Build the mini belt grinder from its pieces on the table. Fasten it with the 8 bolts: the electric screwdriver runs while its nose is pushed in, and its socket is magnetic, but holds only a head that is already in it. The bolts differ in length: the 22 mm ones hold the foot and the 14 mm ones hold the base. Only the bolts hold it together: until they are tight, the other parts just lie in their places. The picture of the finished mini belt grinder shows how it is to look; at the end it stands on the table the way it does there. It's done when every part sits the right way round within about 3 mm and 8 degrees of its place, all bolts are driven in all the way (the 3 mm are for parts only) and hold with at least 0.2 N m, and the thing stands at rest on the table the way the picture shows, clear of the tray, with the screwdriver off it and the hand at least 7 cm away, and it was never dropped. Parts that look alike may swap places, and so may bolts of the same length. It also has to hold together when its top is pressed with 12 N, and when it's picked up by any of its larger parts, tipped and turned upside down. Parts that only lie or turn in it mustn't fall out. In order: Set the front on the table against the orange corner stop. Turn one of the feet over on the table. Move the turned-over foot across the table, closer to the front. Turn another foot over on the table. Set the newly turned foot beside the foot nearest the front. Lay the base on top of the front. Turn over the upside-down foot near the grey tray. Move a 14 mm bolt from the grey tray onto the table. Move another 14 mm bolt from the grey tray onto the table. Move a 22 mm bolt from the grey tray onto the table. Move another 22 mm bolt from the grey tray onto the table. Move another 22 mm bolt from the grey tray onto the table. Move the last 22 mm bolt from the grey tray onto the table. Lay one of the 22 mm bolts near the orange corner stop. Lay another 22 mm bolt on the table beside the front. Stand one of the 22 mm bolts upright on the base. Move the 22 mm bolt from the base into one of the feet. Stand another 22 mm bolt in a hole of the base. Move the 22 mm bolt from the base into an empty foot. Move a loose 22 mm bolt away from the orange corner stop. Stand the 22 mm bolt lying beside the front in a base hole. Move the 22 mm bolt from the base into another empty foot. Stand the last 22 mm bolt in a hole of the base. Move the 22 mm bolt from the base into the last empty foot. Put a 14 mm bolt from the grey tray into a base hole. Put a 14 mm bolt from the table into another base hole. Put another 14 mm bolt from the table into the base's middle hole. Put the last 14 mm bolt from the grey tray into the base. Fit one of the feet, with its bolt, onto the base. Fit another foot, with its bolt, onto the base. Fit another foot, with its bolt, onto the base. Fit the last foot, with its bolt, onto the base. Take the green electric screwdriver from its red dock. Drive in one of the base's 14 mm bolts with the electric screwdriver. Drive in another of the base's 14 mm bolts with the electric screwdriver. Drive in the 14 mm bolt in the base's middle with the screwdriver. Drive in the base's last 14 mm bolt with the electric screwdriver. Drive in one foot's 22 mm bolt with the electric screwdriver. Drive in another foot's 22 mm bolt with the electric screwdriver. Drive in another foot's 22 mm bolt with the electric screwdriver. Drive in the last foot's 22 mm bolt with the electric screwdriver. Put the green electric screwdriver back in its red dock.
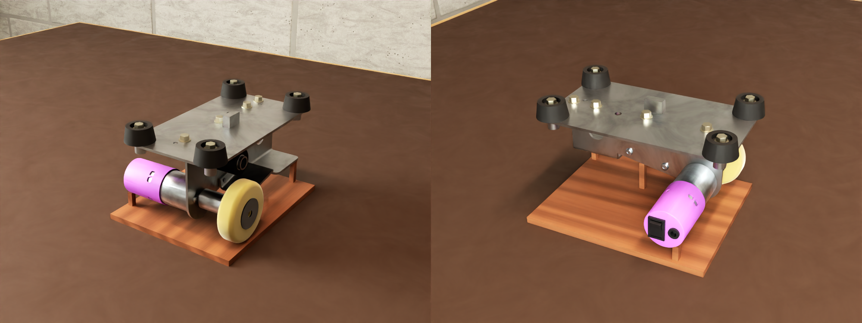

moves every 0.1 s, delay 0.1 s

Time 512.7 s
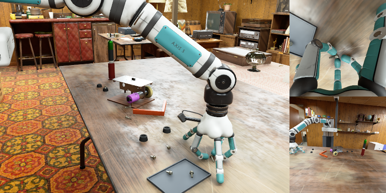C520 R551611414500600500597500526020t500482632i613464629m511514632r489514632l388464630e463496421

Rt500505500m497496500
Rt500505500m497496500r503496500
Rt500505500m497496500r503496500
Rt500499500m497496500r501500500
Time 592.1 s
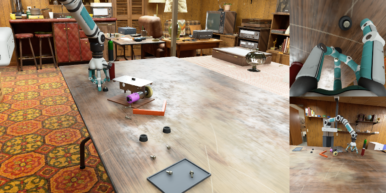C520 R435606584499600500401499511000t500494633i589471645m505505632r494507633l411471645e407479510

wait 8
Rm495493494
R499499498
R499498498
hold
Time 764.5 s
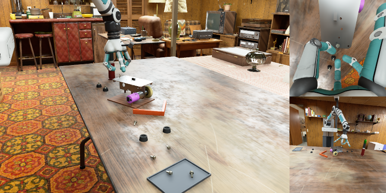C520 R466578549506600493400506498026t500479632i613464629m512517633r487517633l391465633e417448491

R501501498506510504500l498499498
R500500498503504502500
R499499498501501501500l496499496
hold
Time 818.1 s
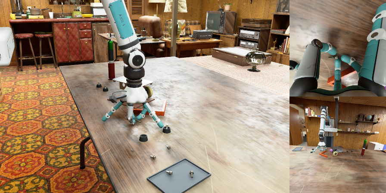C520 R490611476500600500522500597020t500482633i613464630m510515633r490515632l387463629e448456459

R499500499
hold
hold
Rt500502500m499498500r501498500
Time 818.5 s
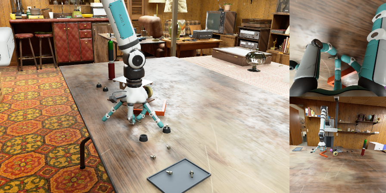C520 R490611476500600500522500597020t500482633i613464630m510515633r490515632l387463629e448456459

Rt500505500m498496500r503496500
R500500499
Rt500505500m497496500r503496500
Rt500505500m497496500r503496500
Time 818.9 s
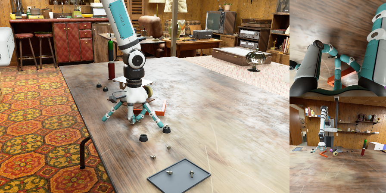C520 R490611476500600500522500597013t500486632i613464630m509512632r492512632l387463629e448456459

Rt500499500m497496500r499500500
Rt500499500m497496500
Rm496496500
Rm496495502
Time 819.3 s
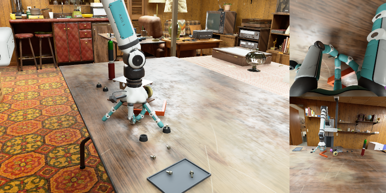C520 R490611476500600500522500597008t500487633i613464630m506508633r492511633l387463629e448456459

Rt500502499m500500499r501499499l501501501
Rt500503498i497500502m500500498r502498498l503501503
Ri496501504m500501498l505502504
Rt500502499i494502505r502498499l505502505
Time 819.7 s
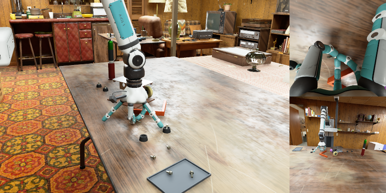C520 R490611476500600500522500597005t500488632i612464630m504504632r492511632l388464630e449456459

R499499499i494502505l505502504
Rl506502505
Ri494502504
R500498499
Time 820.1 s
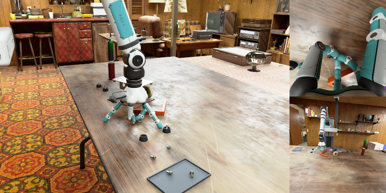C520 R489611476500600500522500597004t500490631i607465634m504504631r492511632l392465634e448456459

R500496499i494502504
R500496499i495502504
Ri496501503
Rl502500501
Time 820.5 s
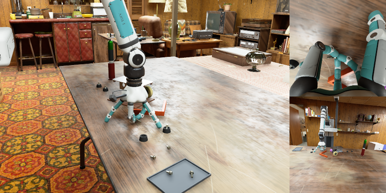C520 R490610476500600500522500597004t500490631i603467637m504504631r492511632l395466636e448455459

hold
Rl502500501
Rl503501502
hold
Rl503501502
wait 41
R499496499
R499492499
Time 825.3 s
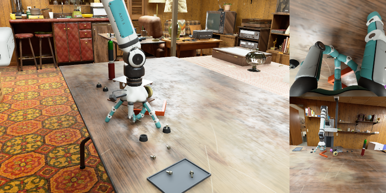C520 R490610476500600500522500597004t500490631i601467638m504504631r492511632l399467638e448455459

R499487500500497500500
R498484501499494500500
R497482504497489500500
R496481507496483500500
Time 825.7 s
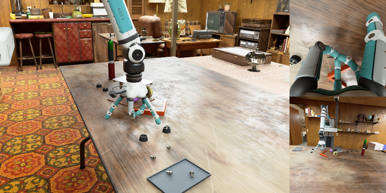C520 R489605476500600499518501598004t500490631i600467639m504504631r492511632l400467639e446451458

R496479509495479500500
R495478510494478500500
R495478510493477500500
R495479511493477499500
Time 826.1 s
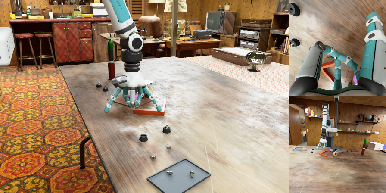C520 R488596480501600492490508599004t500490631i600467639m504504631r492511632l400467639e441446462

R495480510493477499500
R495480509493477500500
R495479509492478500500
R494478508492478499500
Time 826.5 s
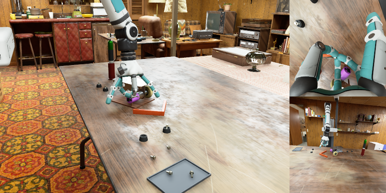C520 R486588484507598483457518588004t500490631i600467639m504504631r492511632l400467639e434440465

R494478508492478499500
R494478508491478499500
R493478509491478499500
R493477511491478498500
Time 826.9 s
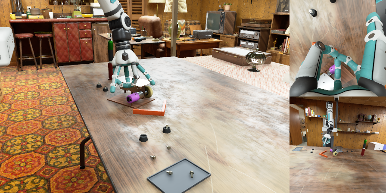C520 R484578488515595474431529566004t500490631i600467639m504504631r492511632l400467639e427435468

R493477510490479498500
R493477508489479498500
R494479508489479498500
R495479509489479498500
